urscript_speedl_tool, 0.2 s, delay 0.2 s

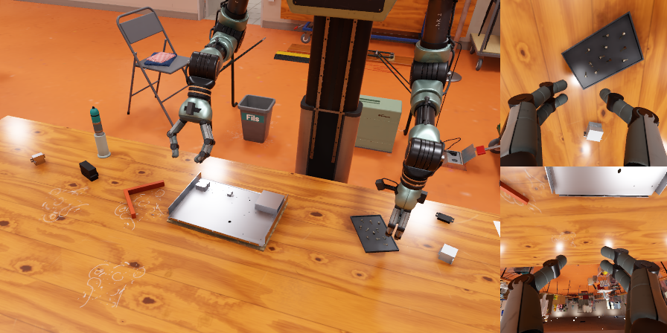R -155 576 884, -18 82 -54, 95 0 -31, 50, tips 0 -34 146, 12 33 146, -12 33 147. L 404 743 799, -5 100 2, 45 1 89, 48, tips 0 33 145, 12 -32 146, -12 -32 146. Base. Camera 827, 1 57 82, 100 -2 0

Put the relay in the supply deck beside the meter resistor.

speedl(in_tool([-0.001, 0.002, 0.000, 0.00, 0.00, 0.00]), a=5) # right
rq_move(155) # right
set_thumb([0.000, 0.000, 0.000]) # right
set_index([0.000, 0.000, 0.000]) # right
set_middle([0.000, 0.000, 0.000]) # right
speedl(in_tool([-0.187, 0.078, -0.018, -0.05, 0.47, 0.58]), a=5) # left
rq_move(156) # left
set_thumb([0.000, 0.000, 0.000]) # left
set_index([0.000, 0.000, 0.000]) # left
set_middle([0.000, 0.000, 0.000]) # left
set_base([0.000, 0.000, 0.00])
